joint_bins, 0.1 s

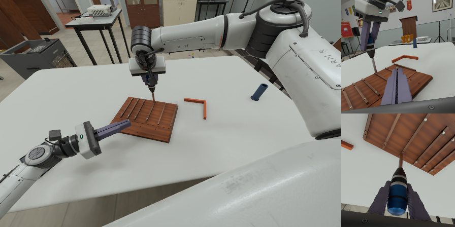R joints 104 20 -105 85 -108 74 -99, 630 -100 159, 53 -10 -84, 19 98 0, 37. L joints 20 48 -39 104 128 -39 98, 458 50 106, 26 -96 -12, -96 -26 0, 2. Torso joints 288. Base. Head -20 50. Camera 142 -26 492, 60 -22 -77, -34 -94 0

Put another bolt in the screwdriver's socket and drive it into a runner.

128 128 128 128 128 128 128 55 128 128 128 128 128 128 128 0 128 128 128 128 128 128
